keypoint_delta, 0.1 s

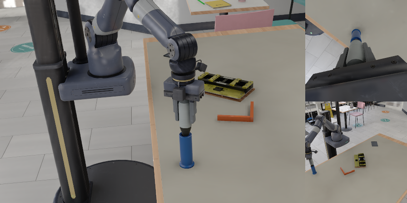R 51 592 1072, 0 100 0, 89 1 -46, 38. Base. Camera 763, -4 44 90, 100 8 0

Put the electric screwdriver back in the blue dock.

R500503501533501482466500516 B500500500
